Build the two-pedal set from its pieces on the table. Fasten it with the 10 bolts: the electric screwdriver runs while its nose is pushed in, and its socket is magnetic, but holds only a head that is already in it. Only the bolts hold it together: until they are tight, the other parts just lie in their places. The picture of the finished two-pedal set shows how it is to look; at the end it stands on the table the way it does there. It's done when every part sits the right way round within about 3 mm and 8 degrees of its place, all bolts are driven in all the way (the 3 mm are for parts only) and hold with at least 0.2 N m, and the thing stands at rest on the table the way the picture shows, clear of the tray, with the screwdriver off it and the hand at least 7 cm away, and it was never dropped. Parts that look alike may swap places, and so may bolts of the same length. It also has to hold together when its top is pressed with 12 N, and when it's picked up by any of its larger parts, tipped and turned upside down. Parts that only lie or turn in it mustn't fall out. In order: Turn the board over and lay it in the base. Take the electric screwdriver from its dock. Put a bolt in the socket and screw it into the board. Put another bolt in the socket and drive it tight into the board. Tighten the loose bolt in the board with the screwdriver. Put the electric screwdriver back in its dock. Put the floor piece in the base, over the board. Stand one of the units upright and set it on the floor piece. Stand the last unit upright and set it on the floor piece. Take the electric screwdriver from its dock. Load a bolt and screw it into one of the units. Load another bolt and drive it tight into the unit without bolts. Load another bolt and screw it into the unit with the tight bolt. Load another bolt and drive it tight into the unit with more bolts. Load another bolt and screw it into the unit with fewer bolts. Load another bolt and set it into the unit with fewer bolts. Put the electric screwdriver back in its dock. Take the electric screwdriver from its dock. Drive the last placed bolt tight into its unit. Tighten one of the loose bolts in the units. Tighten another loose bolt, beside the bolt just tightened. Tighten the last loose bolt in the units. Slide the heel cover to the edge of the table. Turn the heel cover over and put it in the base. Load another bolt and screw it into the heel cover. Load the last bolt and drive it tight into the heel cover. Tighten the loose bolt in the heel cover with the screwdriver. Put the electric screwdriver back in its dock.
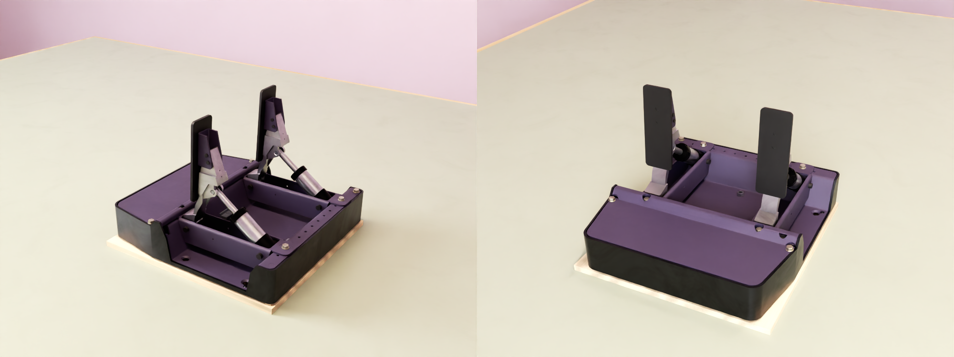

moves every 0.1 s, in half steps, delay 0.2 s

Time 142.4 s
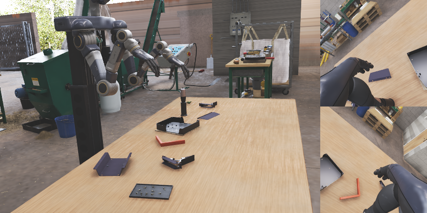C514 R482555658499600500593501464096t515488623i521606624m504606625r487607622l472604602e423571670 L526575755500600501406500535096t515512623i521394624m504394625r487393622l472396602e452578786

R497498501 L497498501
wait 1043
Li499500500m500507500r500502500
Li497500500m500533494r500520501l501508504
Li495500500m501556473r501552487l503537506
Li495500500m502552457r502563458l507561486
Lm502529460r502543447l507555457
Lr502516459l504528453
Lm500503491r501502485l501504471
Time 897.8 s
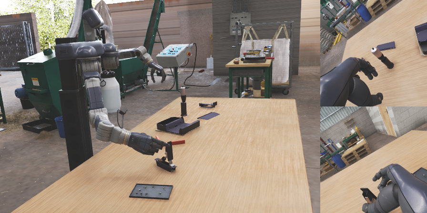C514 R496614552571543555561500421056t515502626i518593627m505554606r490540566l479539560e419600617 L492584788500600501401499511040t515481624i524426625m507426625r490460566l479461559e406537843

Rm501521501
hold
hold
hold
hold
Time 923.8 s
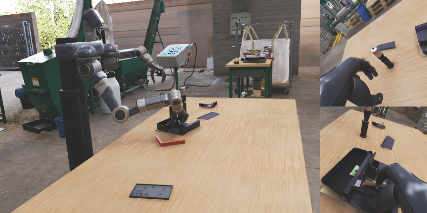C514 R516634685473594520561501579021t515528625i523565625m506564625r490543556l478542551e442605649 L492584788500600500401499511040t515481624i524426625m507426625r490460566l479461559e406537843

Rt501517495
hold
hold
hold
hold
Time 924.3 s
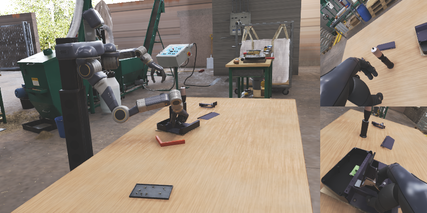C514 R516634685473594520561501579021t515528625i523565625m506565625r490543556l478542551e442605649 L492584788500600500401499511040t515481624i524426625m507426625r490460566l479461559e406537843

hold
hold
hold
hold
Ri499493498
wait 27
Ri500493498
hold
hold
hold
hold
hold
hold
hold
hold
hold
hold
hold
hold
hold
Rt502517495
hold
hold
hold
hold
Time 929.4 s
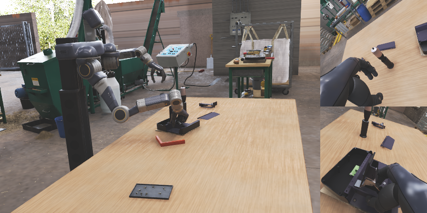C514 R516634685473594520561501579021t515528625i524565625m506565625r490543556l478542551e442605649 L492584788500600500401499511040t515481624i524426625m507426625r490460566l479461559e406537843

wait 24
R498502499504500501500
R497508501508500503500
R497508501
R497504501502500501500
hold
Rt503517495
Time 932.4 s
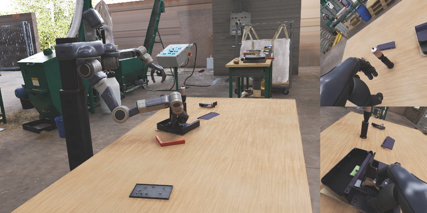C514 R516636685471593524561499579021t515528625i524565625m506565625r490543556l478542551e442605649 L492584788500600500401499511040t515481624i524426625m507426625r490460566l479461559e406537843

Ri498493498
hold
Rt501517495
hold
hold
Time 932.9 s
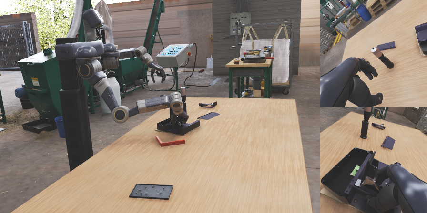C514 R516636685471593524561499579021t516528625i523565625m506564625r490543556l478542551e442605649 L492584788500600500401499511040t515481624i524426625m507426625r490460566l479461559e406537843

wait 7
Rt501517495
hold
hold
hold
Ri500493498
hold
Rt500517495
hold
hold
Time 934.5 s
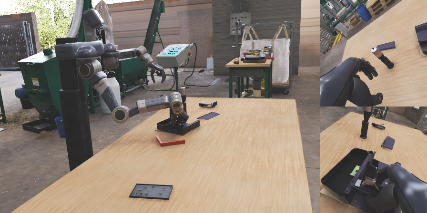C514 R516636685471593524561499579021t516528625i524565625m506565625r490543556l478542551e442605649 L492584788500600500401499511040t515481624i524426625m507426625r490460566l479461559e406537843

Rt501517495
Rt502517495
hold
hold
hold
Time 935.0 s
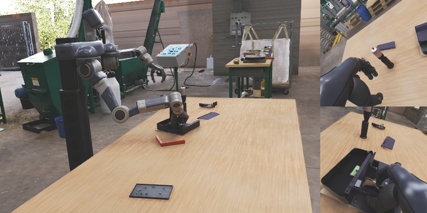C514 R516636685471593524561499579021t515528625i524565625m506565625r490543556l478542551e442605649 L492584788500600500401499511040t515481624i524426625m507426625r490460566l479461559e406537843

hold
hold
hold
hold
hold
hold
hold
hold
hold
hold
hold
hold
hold
hold
hold
hold
Rt502517495
hold
hold
hold
hold
hold
hold
hold
hold
hold
hold
hold
hold
hold
hold
hold
hold
hold
hold
hold
hold
hold
hold
hold
hold
hold
hold
hold
hold
hold
Rt502517495
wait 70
Ri498493499
R499496497497498501500
R499496497495498502500
R499496497496498501500t501517495i499492498
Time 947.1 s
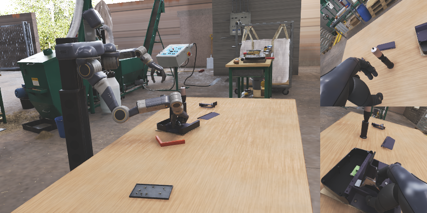C514 R516636685471593523561500579021t516528625i523565625m506565625r490543556l478542551e443605649 L492584788500600500401499511040t515481624i524426625m507426625r490460566l479461559e406537843

hold
hold
hold
R498498499
hold
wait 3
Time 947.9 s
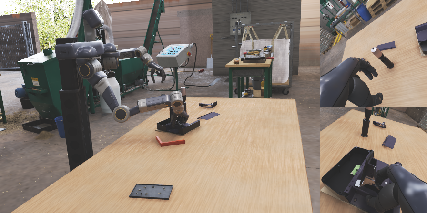C514 R516636685470593521560502580021t515528625i523565626m506565625r490543556l478542551e443605649 L492584788500600500401499511040t515481624i524426625m507426625r490460566l479461559e406537843

R496498499
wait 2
Rt500517495
R498500499
hold
R498502499t501517495
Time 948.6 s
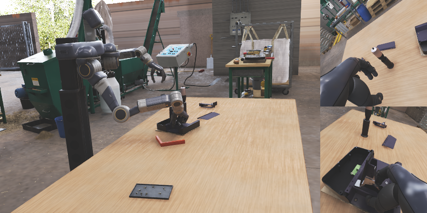C514 R516636685470593521560501580021t515528624i523565625m506565625r490543556l478542551e443605649 L492584788500600500401499511040t515481624i524426625m507426625r490460566l479461559e406537843

R498504499
hold
Ri500493498
hold
hold
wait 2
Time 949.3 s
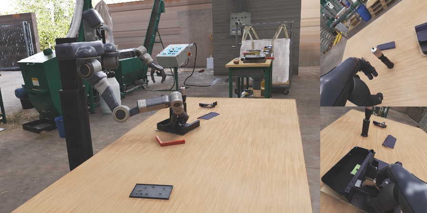C514 R516637685470593521560501580022t515528624i524565625m506565625r490543556l478542551e443605649 L492584788500600500401499511040t515481624i524426625m507426625r490460566l479461559e406537843

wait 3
Rt502517495
Rt501513496i499495498m500493497
Rt501511497i499496499m500494498
Rt501509498i499497499m500495499
Rt501508499i500498500m500496499
Rt501507499r500500501
Rt501506499m500497499l500500501
R496502499t500503499i500499499m500498499
Rt500500499i499500500m499500500r500500499l500500499
Rt500498500i500502500m500502500l500500499
Rt500497500i500503500m500503500
Rt500497500i500503500m500503500
hold
Rr500500503l501498502
Rm500501500r500499503l501497503
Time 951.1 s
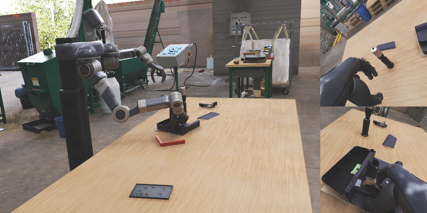C514 R516637685470593521560502580029t515524625i524569625m506569625r490542556l478542551e443605649 L492584788500600500401499511040t515481624i524426625m507426625r490460566l479461559e406537843

Rt500494500i500506500m500506500r500498507l500499504
Rr500500505l500500503
Rr500499503l501500502
Rr500500503l501500502
Rr500500503
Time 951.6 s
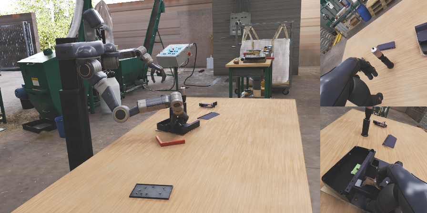C514 R516637685470593521560501580040t515519624i523574625m506574625r490541562l478540555e443605649 L492584788500600500401499511040t515481624i524426625m507426625r490460566l479461559e406537843

Rr500500504l500500502
R498498499r500500504
R498496499r500500504l500500502
R501486496r499500504l500500502
R506472494
R512460489t500501500r500500499
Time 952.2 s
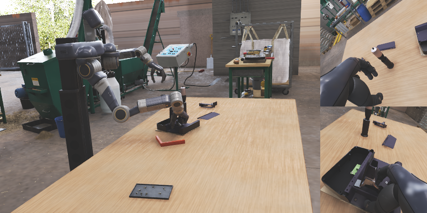C514 R516636685470593521560502580042t515518624i523575625m506575625r490540567l479539558e443605649 L492584788500600500401499511040t515481624i524426625m507426625r490460566l479461559e406537843

R515454486
R519448483
R522440478r500500499
R520442479
R514454484
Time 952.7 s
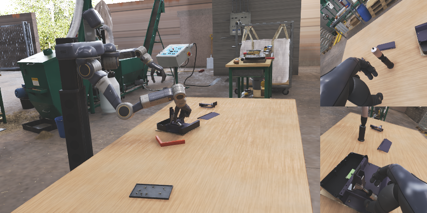C514 R521623681470593521560501580041t515518624i523575625m506575625r490540567l479539560e450599646 L492584788500600500401499511040t515481624i524426625m507426625r490460566l479461559e406537843

R509472493
R503488497
hold
hold
hold
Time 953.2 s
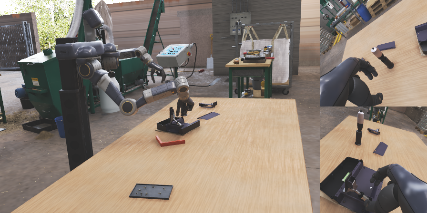C514 R524616679470593521560502580041t515518624i523575625m506575625r490540567l479539560e454595645 L492584788500600500401499511040t515481624i524426625m507426625r490460566l479461559e406537843

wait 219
Li499499500
Lt500505501i499492501m499507497
Lt500516502i496481502m498521483
Lt500524501i495475500m499530462
Lt500525498i493479497m500521460
Lt500517497i494487496m501509469
Lm501502488
Li499495498m501501494
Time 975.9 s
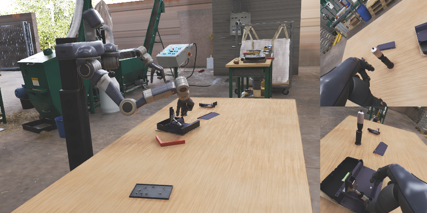C514 R524616679470593521560502580041t515518624i523575625m506575625r490540567l479539560e454595645 L492584788500600500401499511061t515504625i519400626m505455590r490460566l479461559e406537843

Lm500500496
hold
hold
hold
hold
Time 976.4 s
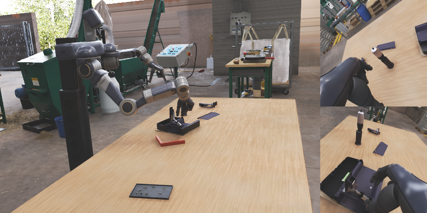C514 R524616679470593521560502580041t515518624i523575625m506575625r490540567l479539560e454595645 L492584788500600500401499511070t515512623i515398625m506456574r490460566l479461559e406537843

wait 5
Lt500498500i499501500
R487492489499508497500 L509502493497502501500t500490501i499505500
R472484476494518494500 L525506483493504502500t500490501i500505500
R457474460491528490500 L541510472491506501500t500485501i500507499
R442464448487536487500 L552514465489506502500t500486500
R432458439486542487500 L562518460484508503500t500487500i500503498e578522495
R426454432483544488500e440532490 L572520457482510502500t500487500i500507499
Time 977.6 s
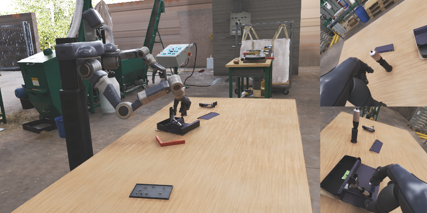C514 R517612673479596520572502569041t515519624i523575625m506575625r490540567l479539560e443603644 L499586784498600495401499514051t515499624i515409627m506456574r490460566l479461559e417541843

R426452432484544490500 L575522454482510502500t500488500i500512500
R429454435486542491500 L573520453484508505500i500512500
R433456437487538494500 L570518456484508503500t500498500i500511500e574526477
R433458437489536496500e482504490 L567520458482508502500t500499500i500505500
R437460438490534499500 L564518461484508503500t500499500i500504500
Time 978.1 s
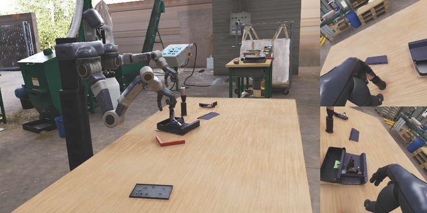C514 R501601657496599512593499538041t515519624i523575625m506575625r490540567l479539560e431609642 L517591773493598481403497522028t515482624i515420625m506456574r490460566l479461559e435547840

R444462442490530499500e486486468 L559516463487508502500t501495499i501505499r500500499
R446466448491526501500e472480429 L556518466487506502500t501487498i501514498m500500497r500500497l500500498
R445462445493526502500e454464395 L559518463485506501500t501481496i502520495
R443466444495528502500e442454391 L560518461485508501500t499503501i499497501m500500501r500500501l500500501
R449472451496524505500e445456413 L551514469489506502500m500500502
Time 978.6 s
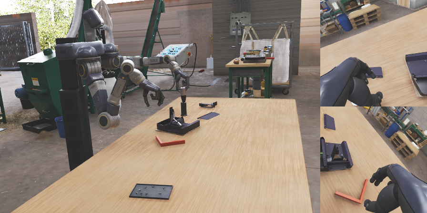C514 R484590639502600502600498506041t515519624i523575625m506575625r490540567l479539560e423606628 L536597761487593467405498531013t516474623i516434624m506456572r490460564l479461558e455556830

R462478462499516504500e459462441 L537508479491504501500
R480488478501508503500 L518504489m500500501
R492496493
Li500499500
hold
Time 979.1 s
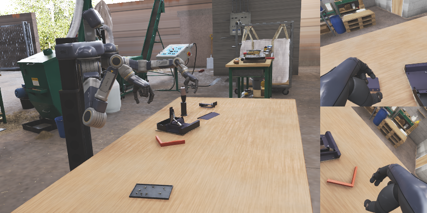C514 R475584629499600500599501490041t515519624i523575625m506575625r490540567l479539560e414599614 L547600755484590459406499535022t514479625i515427626m506456574r490460566l479461560e462560823

Lt501500500
hold
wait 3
B501505499
B503515496
B506527492
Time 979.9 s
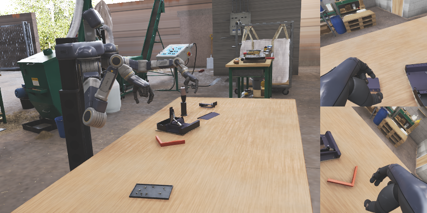C514 R475584629499600500599501490041t515519624i523575625m506575625r490540567l479539560e414599615 L547600755484590460406499535023t515480625i515427626m506456574r490460566l479461560e462560824

B508538490
B510548488
B512556485
B514560483
B514562483
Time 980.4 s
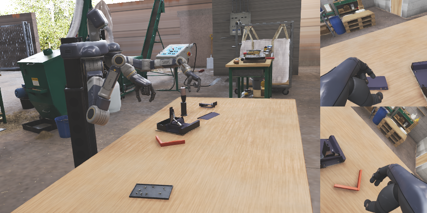C514 R477584641499600500599501487041t515519624i523575625m506575625r490540567l479539560e416599629 L553600765483590460407499538023t515480625i515427626m506456574r490460566l479461560e470560836

B514561483
B513559484
B511553486
B510546488
B508536490
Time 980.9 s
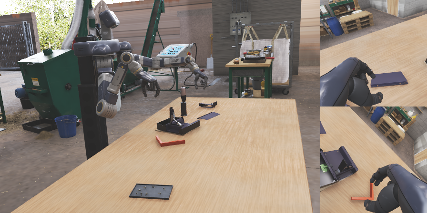C514 R485584671499600500598501480041t515519624i523575625m506575625r490540567l479539560e423599665 L568600789480590461410499544023t515480625i515427626m506456574r490460566l479461560e493560867

B505525493
B502512496
B501507498
B501512497
B502524493
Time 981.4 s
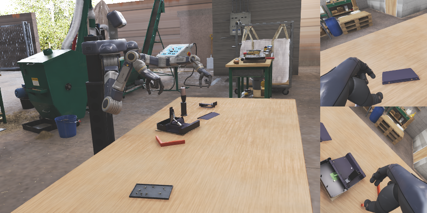C514 R488584683499600500597501477041t515519624i523575625m506575625r490540567l479539560e425599676 L575600799479590462412499547023t515480625i515427626m506456574r490460566l479461560e500560876

B503536490
B504546487
B504554485
B505560483
B505562482
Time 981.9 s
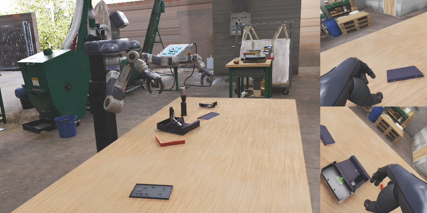C514 R490584696499600500597501474041t515519624i523575625m506575625r490540567l479539560e428599695 L581600809478590463413499550023t515480625i515427626m506456574r490460566l479461560e510560893

B505562482
B505561483
B505557484
B504550486
B503540488
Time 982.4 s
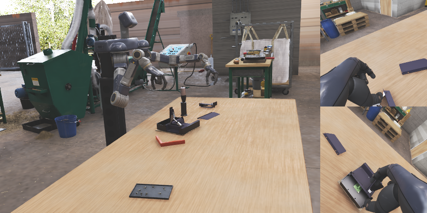C514 R495584723499600500595501467041t515519624i523575625m506575625r490540567l479539560e433599726 L593600830476590464417499555023t515480625i515427626m506456574r490460566l479461560e528560918

B502530491
B502519495
hold
hold
hold
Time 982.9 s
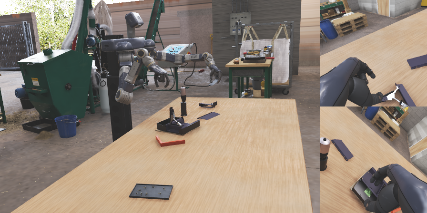C514 R499584737499600500593501464041t515519624i523575625m506575625r490540567l479539560e436599739 L601600841474590465419499558023t515480625i515427626m506456574r490460566l479461560e537560928

hold
hold
L501500504
hold
hold
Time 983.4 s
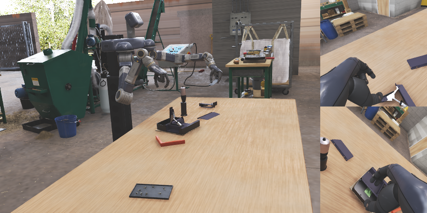C514 R498584736499600501593501464041t515519624i523575625m506575625r490540567l479539560e436599739 L600600840474590465419499558023t515480625i515427626m506456574r490460566l479461560e536560928

hold
hold
hold
hold
hold
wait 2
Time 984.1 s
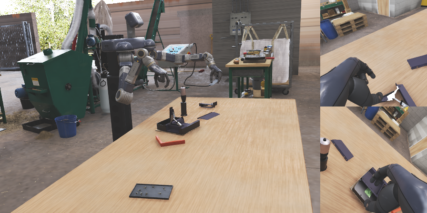C514 R499584737499600500593501464041t515519624i523575625m506575625r490540567l479539560e436599739 L600600840474590465419499558023t515480625i515427626m506456574r490460566l479461560e537560928

hold
L497512501
L496530501
L497556501
L499578504e491540490
L497590503
L497590501
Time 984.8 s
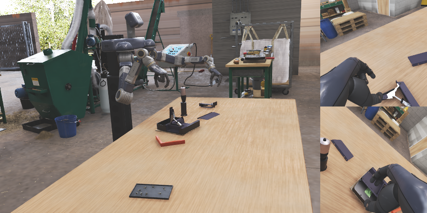C514 R499584737499600500593501464041t515519624i523575625m506575625r490540567l479539560e436599739 L600609840474590465419499558023t515480625i515427626m506456574r490460566l479461560e536564927

L497576501
L499554502e496526488
L499530502
hold
hold
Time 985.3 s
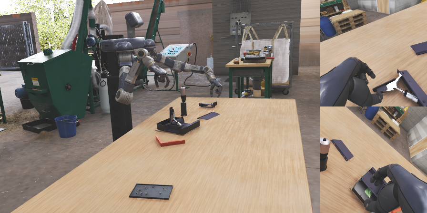C514 R499584737499600500593501464041t515519624i523575625m506575625r490540567l479539560e436599739 L600629840474590465419499558023t515480625i515427626m506456574r490460566l479461560e533575924

hold
hold
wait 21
L498502499
L496512494
L492522487
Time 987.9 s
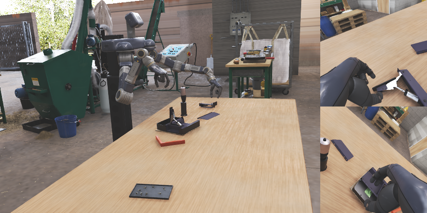C514 R499584737499600500593501464041t515519624i523575625m506575625r490540567l479539560e436599739 L600630840474590465419499558023t515480625i515427626m506456574r490460566l479461560e533576923

L489530482
L488536481
L486534485
L487528487e499510491
L491522490
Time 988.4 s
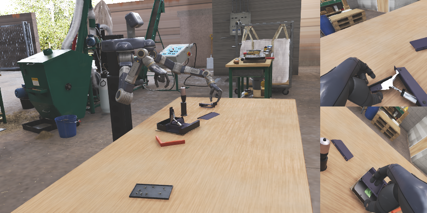C514 R499584737499600500593501464041t515519624i523575625m506575625r490540567l479539560e436599739 L598637836474590465419499558023t515480625i515427626m506456574r490460566l479461560e532579921

L494516494
hold
hold
hold
hold
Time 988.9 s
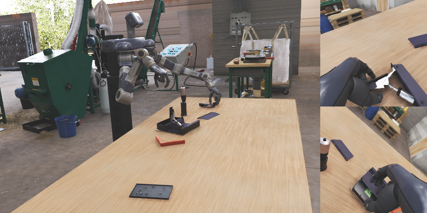C514 R499584737499600500593501464041t515519624i523575625m506575625r490540567l479539560e436599739 L597642834474590465419499558023t515480625i515427626m506456574r490460566l479461560e532582919

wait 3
Lt500497500i500503500
Lt500494500i500506500
hold
Lt500495500i500506500
Lt500496500i500506500
Lt500496500i500506500
Lt499495500i500506500
